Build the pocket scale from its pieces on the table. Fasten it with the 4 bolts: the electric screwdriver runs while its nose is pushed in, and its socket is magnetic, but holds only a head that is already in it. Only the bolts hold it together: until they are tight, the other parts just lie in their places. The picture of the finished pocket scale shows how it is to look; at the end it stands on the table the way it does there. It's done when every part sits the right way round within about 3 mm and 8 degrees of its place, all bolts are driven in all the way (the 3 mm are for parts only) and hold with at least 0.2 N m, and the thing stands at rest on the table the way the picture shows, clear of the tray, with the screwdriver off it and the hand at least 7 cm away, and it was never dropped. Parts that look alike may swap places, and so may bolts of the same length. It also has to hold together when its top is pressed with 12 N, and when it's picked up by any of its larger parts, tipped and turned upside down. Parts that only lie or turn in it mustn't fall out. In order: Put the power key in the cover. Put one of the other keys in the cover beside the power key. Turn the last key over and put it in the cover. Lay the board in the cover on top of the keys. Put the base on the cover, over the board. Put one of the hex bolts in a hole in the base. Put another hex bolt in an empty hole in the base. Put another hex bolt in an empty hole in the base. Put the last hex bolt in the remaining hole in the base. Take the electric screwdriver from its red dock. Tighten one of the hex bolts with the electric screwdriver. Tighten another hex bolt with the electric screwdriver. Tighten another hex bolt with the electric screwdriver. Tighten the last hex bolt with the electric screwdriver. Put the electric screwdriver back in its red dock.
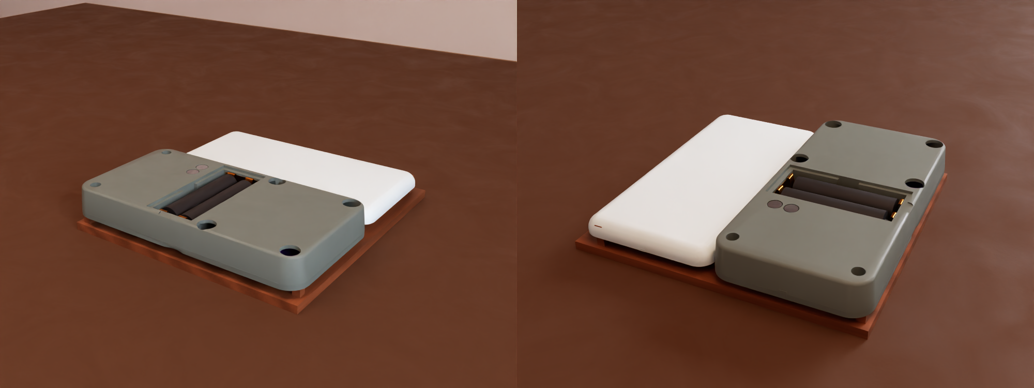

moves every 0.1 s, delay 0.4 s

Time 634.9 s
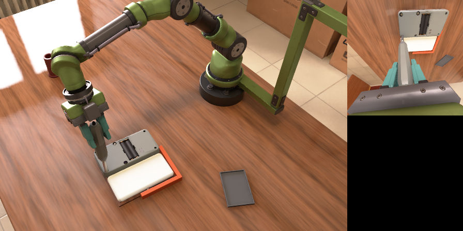C550 R452683380523593473577500563034e499621445

hold
hold
hold
hold
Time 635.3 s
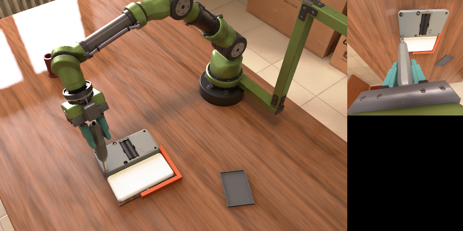C550 R452683380523593473577500563034e499621445

hold
hold
hold
hold
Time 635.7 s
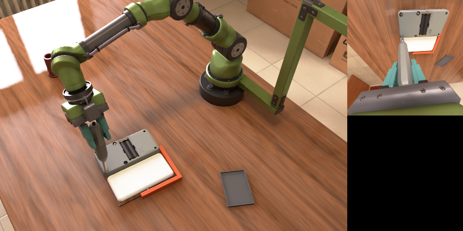C550 R452683380523593473577500563034e499621445

hold
hold
hold
hold
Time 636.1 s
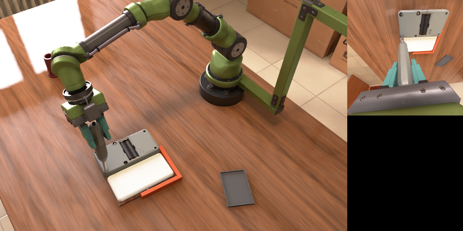C550 R452683380523593473577500564034e499621445

hold
hold
hold
hold
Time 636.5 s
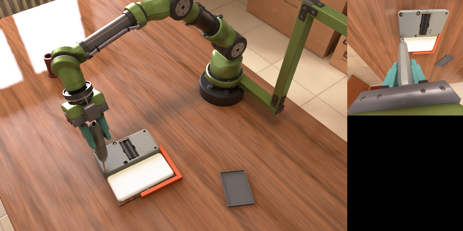C550 R452683380523593473577500563034e499621445

R500504500
hold
R500505500
hold
hold
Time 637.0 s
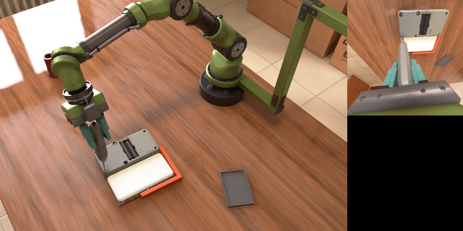C550 R452683380523593473577500563034e499621445

hold
hold
hold
R500505500
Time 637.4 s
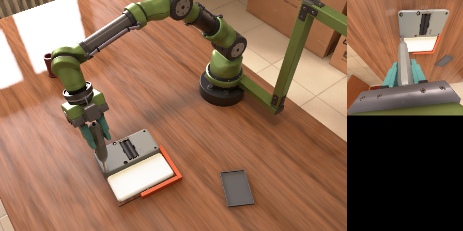C550 R452683380523594473577500563034e499621445

hold
hold
hold
hold
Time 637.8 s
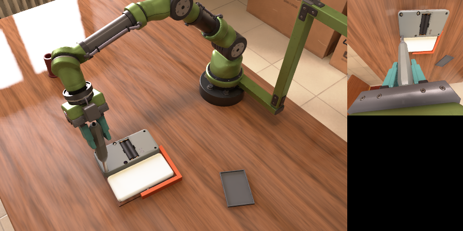C550 R452683380523594473577500563034e499621445

hold
hold
hold
R500505500
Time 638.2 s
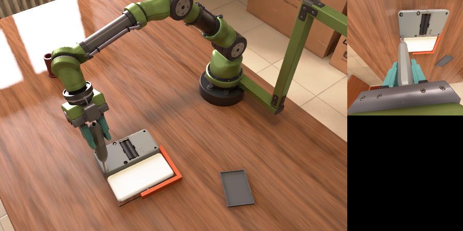C550 R452684380523594473577500563034e499621445

R500506500
hold
hold
hold
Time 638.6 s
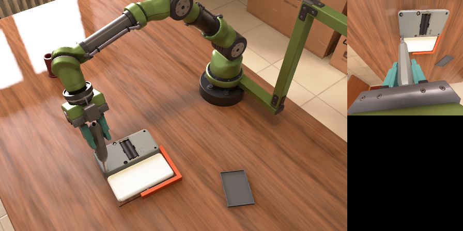C550 R452684380523594473577500563034e499621445

hold
hold
hold
R500507501
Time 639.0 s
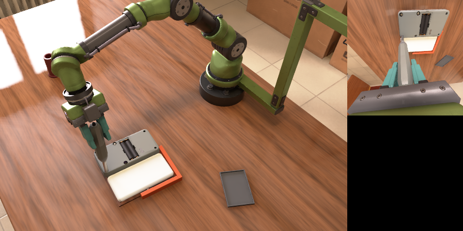C550 R452684380523594473577500563034e499621445

R500508501
hold
hold
hold
